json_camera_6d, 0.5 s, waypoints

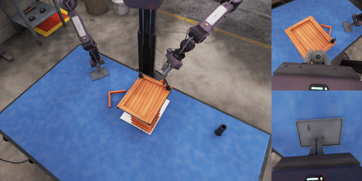R -306 -174 1546, 4 56 83, -91 37 -21, 2. L 170 -119 1122, -53 60 60, -28 -79 55, 29. Base. Camera 1186, -4 -56 -83
{"right": {"position": [-0.306, -0.174, 1.546], "rotation": [0.423, 0.742, -0.520, -0.906, 0.369, -0.210], "gripper": 0.002}, "left": {"position": [0.170, -0.119, 1.122], "rotation": [-0.799, -0.121, -0.589, -0.283, -0.789, 0.546], "gripper": 0.029}, "base": [0.000, 0.000, 0.000]}

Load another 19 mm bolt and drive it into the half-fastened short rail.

{"right": {"position": [-0.306, -0.184, 1.530], "rotation": [0.422, 0.742, -0.521, -0.906, 0.368, -0.210], "gripper": 0.004}, "left": {"position": [0.170, -0.117, 1.126], "rotation": [-0.796, -0.129, -0.592, -0.283, -0.785, 0.552], "gripper": 0.000}, "base": [0.000, 0.000, 0.000]}
